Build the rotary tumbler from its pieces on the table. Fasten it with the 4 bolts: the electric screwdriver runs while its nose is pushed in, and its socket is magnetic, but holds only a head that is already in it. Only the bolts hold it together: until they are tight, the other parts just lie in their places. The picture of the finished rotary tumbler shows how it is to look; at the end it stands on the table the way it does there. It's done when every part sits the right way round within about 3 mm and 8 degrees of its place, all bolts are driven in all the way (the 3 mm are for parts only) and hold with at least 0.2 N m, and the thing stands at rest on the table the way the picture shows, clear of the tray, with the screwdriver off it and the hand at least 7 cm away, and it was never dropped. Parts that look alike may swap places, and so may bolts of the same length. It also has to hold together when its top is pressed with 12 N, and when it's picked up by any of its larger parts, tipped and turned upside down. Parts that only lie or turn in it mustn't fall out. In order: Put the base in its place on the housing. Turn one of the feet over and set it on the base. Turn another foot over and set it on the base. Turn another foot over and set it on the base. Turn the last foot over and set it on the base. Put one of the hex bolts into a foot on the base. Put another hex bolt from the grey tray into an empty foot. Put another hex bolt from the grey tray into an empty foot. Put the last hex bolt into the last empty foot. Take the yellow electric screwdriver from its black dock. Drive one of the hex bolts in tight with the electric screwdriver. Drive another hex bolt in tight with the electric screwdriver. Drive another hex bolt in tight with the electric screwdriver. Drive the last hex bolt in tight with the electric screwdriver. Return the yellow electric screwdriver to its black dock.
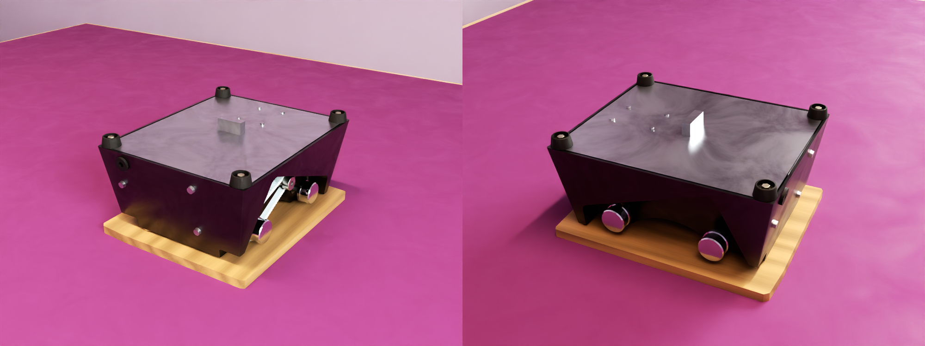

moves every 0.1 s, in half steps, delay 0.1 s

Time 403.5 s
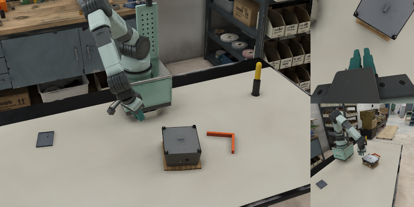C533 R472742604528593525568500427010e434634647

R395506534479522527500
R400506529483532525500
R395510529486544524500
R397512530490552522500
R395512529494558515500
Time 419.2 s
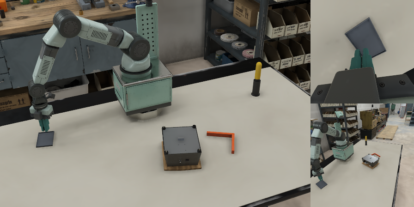C533 R358777640500600500403500525006e402652658

R553420450500520500500
R561428447500520500500
R568436447500520500500
R575444447501520498500
R582454446501520498500
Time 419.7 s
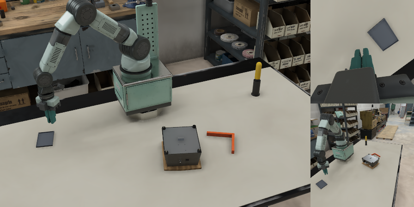C533 R373761628500600500409500541006e416640654

R586460448500520500500
R594464450500520500500
R593468455500520500500
R597470457501520498500
R597472461501518498500
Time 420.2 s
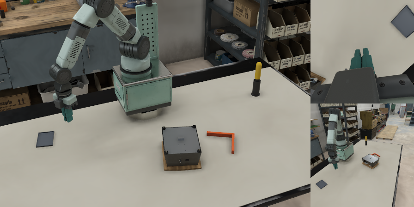C533 R396751615500600500418500557006e436632650

R603476463500518500500
R605482466500516500500
R605484471500514500500
R606484476496514502500
R604484480492514507500
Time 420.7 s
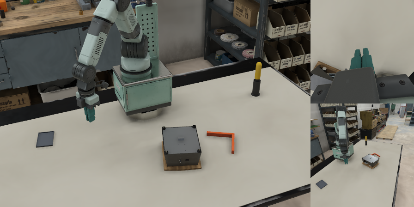C533 R423745607499600500427500568006e453626651

R603484486486514513500
R603484491483512518500
R604484493481510521500
R600486496480508523500e589488542
R596488498479504525500e590494543
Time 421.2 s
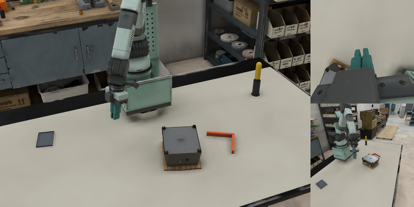C533 R450741604484598487435500576006e474621659

R590492501479502525500e594504541
R588496505479502525500e605512543
R583496509479502525500
R582496513479500525500e627534560
R581496515478500526500
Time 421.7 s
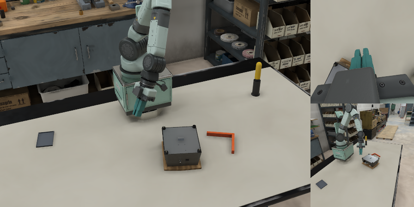C533 R472739605463588470436500577006e500623671

R587498518473500531500
R593502519471500534500
R595506523470500536500e630612611
R593512527469500537500
R592514533469500537500
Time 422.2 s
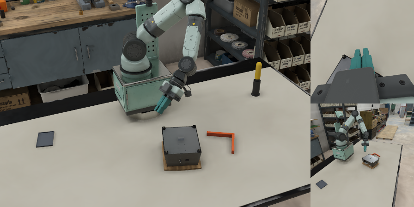C533 R495739610440564451437500577006e535643695

R587516537470500536500e562622592
R587524541470500536500
R589532545472500537500
R587544549476500530500
R584554547482500522500
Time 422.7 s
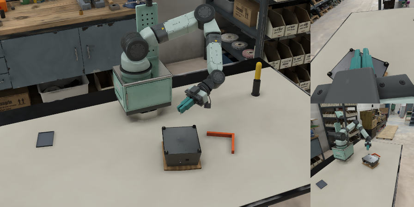C533 R518746621426526439436500577006e552676719

R568564538490500513500
R552570530
R531564518
R516552509
R505534503
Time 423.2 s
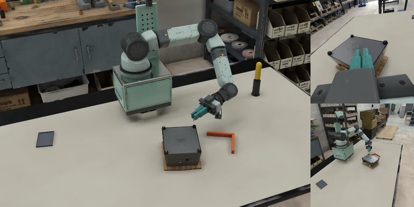C533 R533763629424516437436500577006e555699723

R502518501
hold
hold
hold
hold
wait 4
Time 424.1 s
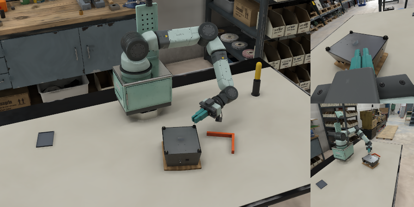C533 R533765629424516437436500577006e555700722

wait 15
R500502500
R500506500
R500512500
R500512500
R500510500
hold
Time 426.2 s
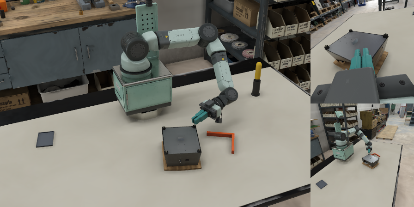C533 R533767629424516437436500577006e555702722

R501502498
R501502498
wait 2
R501502503
hold
R499502502
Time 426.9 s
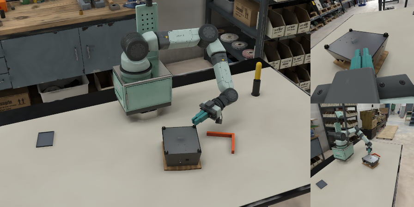C533 R533768629424516437436500577006e555703722

R497502501500500500500
hold
R498502499
hold
R500500500
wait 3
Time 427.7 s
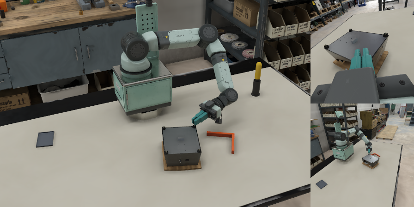C533 R533768629424516437436500577006e555703722

R500502500
hold
hold
hold
Re496516514
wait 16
R500500500
R500498500
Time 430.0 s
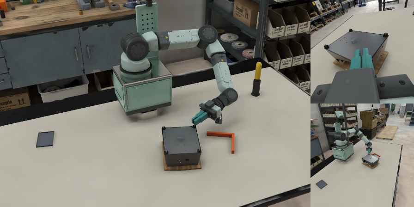C533 R533768629424516437436500577006e555705724

hold
R499498497
hold
hold
R499500497
hold
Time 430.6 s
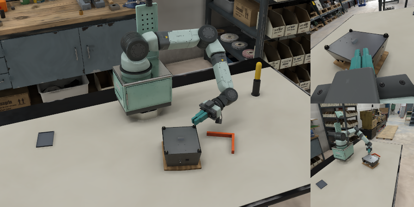C533 R533767629424516437436500577006e555705723

hold
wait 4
R498500499
hold
R498502499
hold
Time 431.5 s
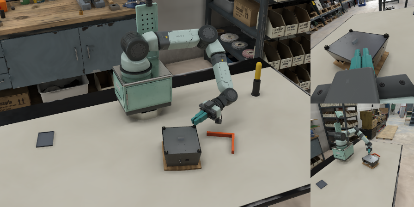C533 R532767629424516437436500577006e555705723

R500502500
R502502501
hold
R502502501
R501502503
hold
R499502502
hold
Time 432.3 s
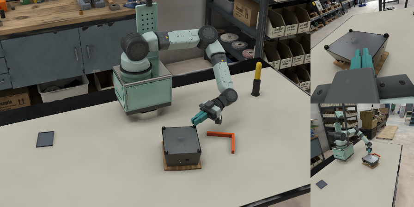C533 R533768629424516437436500577006e555705723

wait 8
Re498512508
hold
R500502500
hold
hold
hold
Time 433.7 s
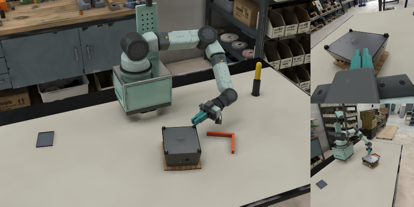C533 R532768629424516437436500577006e554707724

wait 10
R501500498
hold
R501502498
R503502499
R502502501
R501500503
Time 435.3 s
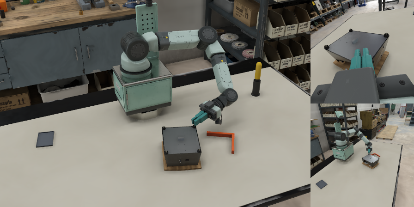C533 R533768629424516437436500577006e554707724

R498502503
hold
R497500501
R497500498
hold
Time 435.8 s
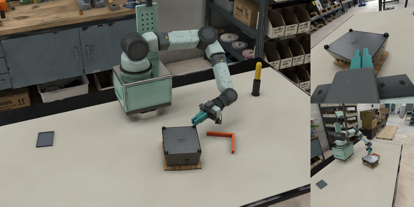C533 R532768629424516437436500577006e554706725

R499502497
R502502497
hold
R503500499
hold
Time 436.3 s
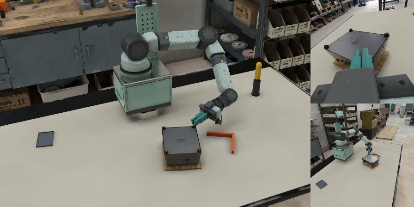C533 R533768628424516437436500577006e554707724

R501500503
hold
hold
R498500499
hold
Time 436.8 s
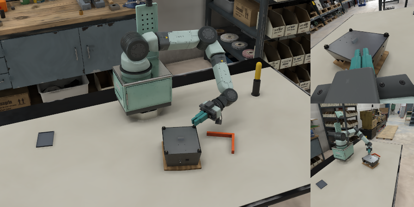C533 R533768629424516437436500577006e554707724

hold
Re498512508
hold
R502502501
hold
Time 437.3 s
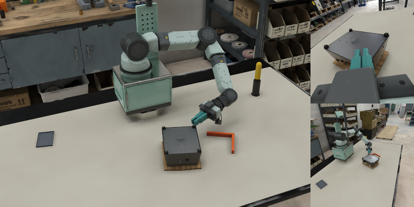C533 R532768629424516437436500577006e554708725

R501502503
hold
R502502501
hold
hold
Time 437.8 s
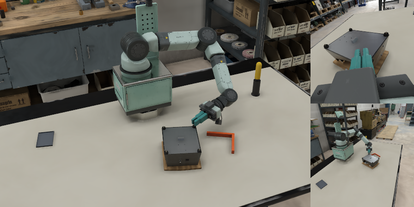C533 R533769629424516437436500577006e554708725

R499500502
R499502502
hold
R500502500
hold
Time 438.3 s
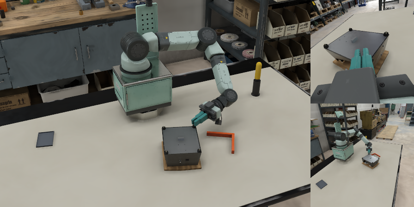C533 R533769629424516437436500577006e554709725

R501502498
hold
R502500501
hold
R502502501
R499502502
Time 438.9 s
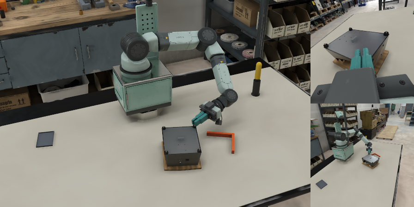C533 R533769629424516437436500577006e554709725

hold
R499502502
hold
R500502500
hold
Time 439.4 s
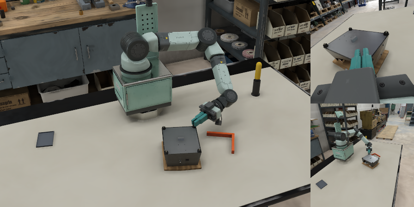C533 R533769629424516437436500577006e554709725

hold
R501500498
hold
R500502500
hold
hold
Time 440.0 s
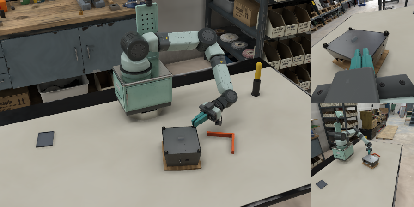C533 R533770629424516437436500577006e554709725

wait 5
Re498512508
hold
hold
R500502500500500500506
hold
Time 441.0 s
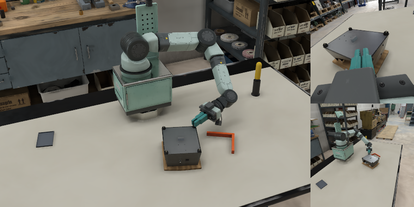C533 R533770629424516437436500577006e554711726

hold
hold
hold
hold
hold
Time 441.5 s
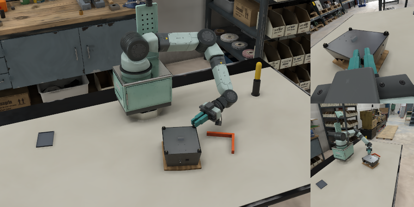C533 R533770629424515437436500577012e554711726

hold
hold
hold
hold
hold
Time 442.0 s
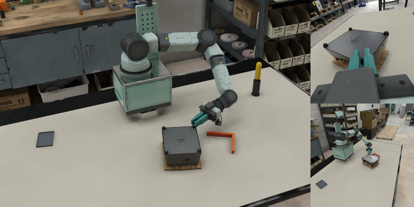C533 R533770629424515437436500577012e554711726

hold
hold
hold
hold
hold
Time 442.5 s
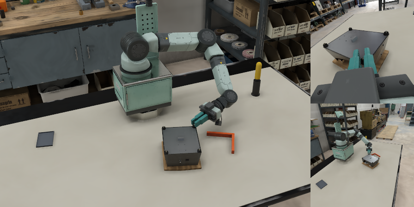C533 R533770629424515437436500577012e554711726

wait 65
R500498500
R499488502
R501470503
R501464503e501462503
R499478502e507448481
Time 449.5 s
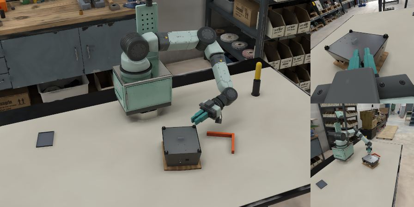C533 R533765629424516437436500577012e554707727

Re512442460
Re512442447
Re508444442
Re505448440
R505488503501500498540e501442447
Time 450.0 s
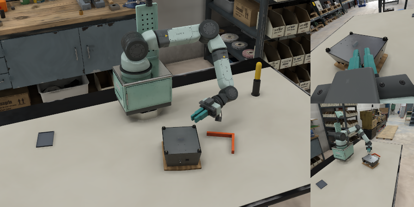C533 R532764630424516437436500577012e556695717

R515456514506500494500
R527428525511500485500
R539422541519500476500
R547430555524500470500
R559438569529500466500
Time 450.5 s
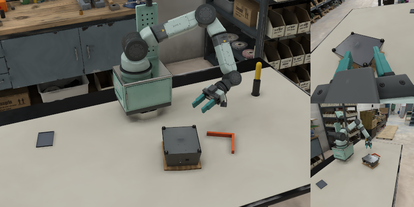C533 R539750636427532439436501577052e552673713

R566452573531498467500
R572458575532490465500
R573464577532482465500
R575468578533474468500
R577472582534466469500
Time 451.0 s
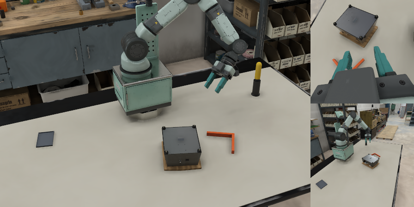C533 R556739655448567447429500571052e536645714

R577478582535460472500
R581484584536456477500
R579488588536454482500e466466466
R578488589538452483500
R577486587539450485500
